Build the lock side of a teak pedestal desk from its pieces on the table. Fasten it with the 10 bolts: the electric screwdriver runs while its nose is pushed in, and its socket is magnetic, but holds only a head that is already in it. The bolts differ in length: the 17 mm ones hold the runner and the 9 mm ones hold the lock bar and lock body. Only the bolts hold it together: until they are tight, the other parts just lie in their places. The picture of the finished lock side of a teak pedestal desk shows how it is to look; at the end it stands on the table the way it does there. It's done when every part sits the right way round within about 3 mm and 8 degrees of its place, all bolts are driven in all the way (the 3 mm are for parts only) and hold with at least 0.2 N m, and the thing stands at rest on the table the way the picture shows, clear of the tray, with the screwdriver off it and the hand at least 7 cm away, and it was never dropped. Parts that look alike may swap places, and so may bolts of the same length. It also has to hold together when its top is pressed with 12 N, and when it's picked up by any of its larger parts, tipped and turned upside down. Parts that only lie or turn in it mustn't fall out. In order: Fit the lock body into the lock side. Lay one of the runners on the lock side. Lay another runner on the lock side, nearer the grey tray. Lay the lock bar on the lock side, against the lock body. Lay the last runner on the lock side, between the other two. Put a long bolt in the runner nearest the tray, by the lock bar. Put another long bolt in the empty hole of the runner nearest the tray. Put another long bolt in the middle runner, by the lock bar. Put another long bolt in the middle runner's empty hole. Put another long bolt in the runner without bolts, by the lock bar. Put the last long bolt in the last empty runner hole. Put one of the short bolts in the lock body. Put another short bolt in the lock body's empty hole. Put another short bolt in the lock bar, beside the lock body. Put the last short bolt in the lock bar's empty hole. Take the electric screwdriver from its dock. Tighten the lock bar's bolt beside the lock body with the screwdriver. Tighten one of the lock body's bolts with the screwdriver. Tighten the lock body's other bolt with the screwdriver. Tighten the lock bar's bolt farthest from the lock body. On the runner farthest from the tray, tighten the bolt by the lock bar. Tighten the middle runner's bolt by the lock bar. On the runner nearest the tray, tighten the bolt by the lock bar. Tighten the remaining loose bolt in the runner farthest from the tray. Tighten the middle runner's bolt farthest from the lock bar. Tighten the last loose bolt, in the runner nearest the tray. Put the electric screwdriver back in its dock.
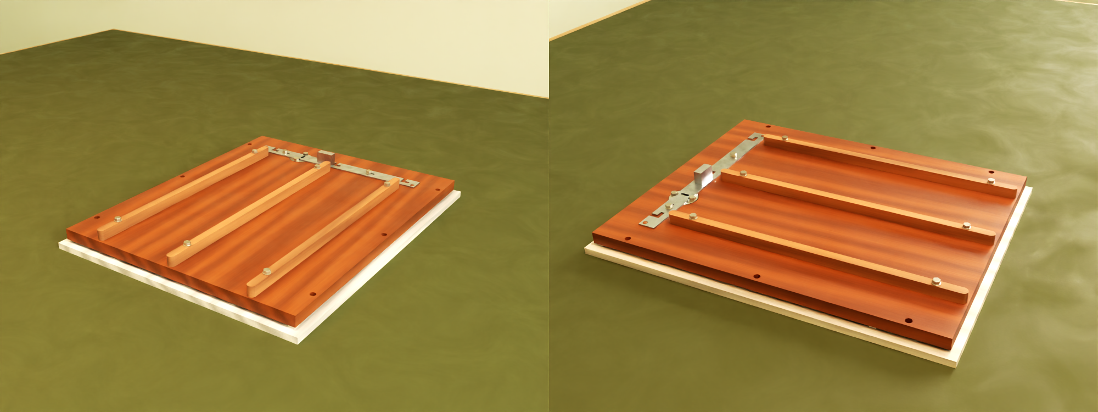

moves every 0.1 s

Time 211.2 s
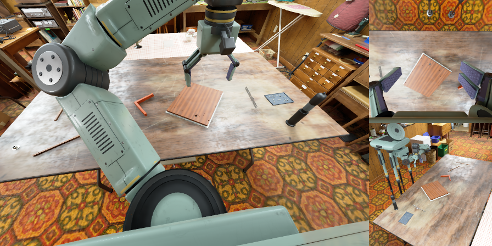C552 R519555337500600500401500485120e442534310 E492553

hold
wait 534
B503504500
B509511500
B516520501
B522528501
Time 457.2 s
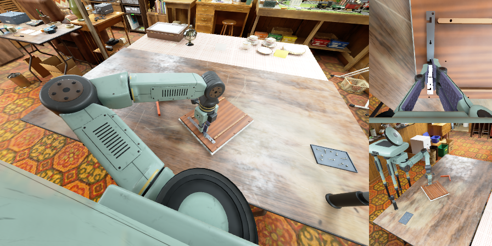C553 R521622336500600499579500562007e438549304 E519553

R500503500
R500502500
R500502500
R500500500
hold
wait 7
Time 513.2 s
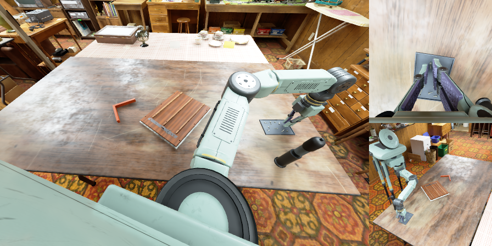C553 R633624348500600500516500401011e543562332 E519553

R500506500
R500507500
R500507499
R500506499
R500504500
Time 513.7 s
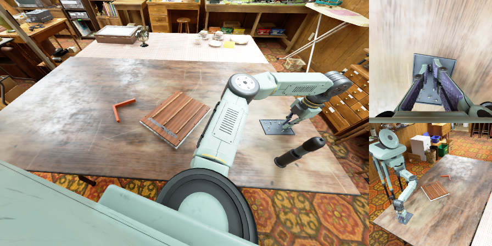C553 R633628348500600500516500401011e544564332 E519553

hold
hold
R500502500
hold
R500501500
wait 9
R500501500500500500497
hold
hold
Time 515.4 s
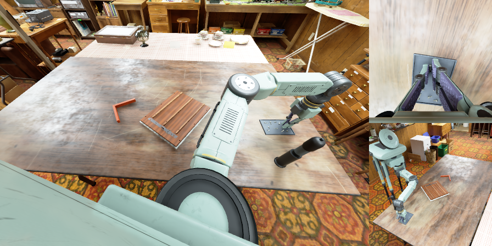C553 R633628348500600500516500401007e544564332 E519553

hold
R500501500500500500497
hold
hold
hold
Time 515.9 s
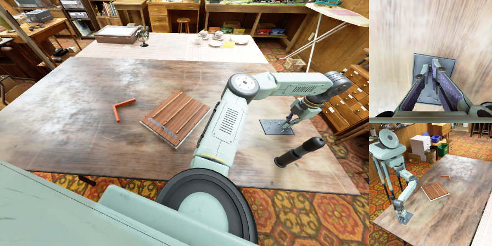C553 R633628348500600500516500401006e544564332 E519553

hold
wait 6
R500500500
R499497500
R498492501
R493487503500501500500
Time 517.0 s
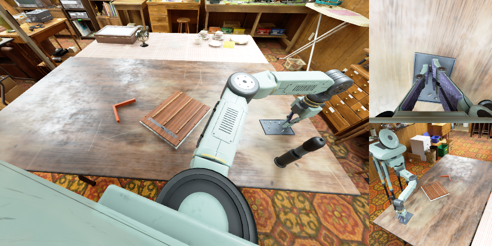C553 R632625349500600500516500401006e543563332 E519553

R485486505500503500500
R472489509500507500500
R461493512500509500500
R455496515500511500500
R453497515499511500500
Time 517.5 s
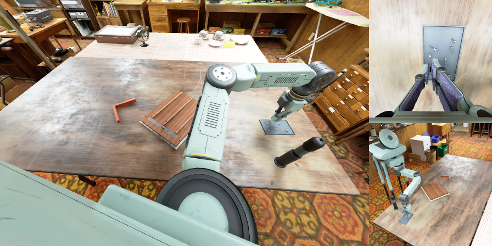C553 R614621354501600501501501400006e527560337 E519553

R453497515499512501500
R452497516499512501500
R453496516500512501500
R453496516500511500500
R453496516500512500500
